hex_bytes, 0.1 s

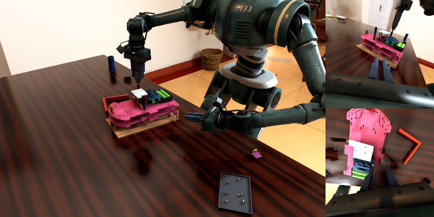R -109 448 1042, 0 100 -1, -85 0 52, 31. L 101 533 834, -83 22 51, 53 0 85, 9. Base. Camera 634, 0 51 86, 100 0 0

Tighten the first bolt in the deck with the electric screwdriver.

800800800800800800FF6800800800800800800E98800800800
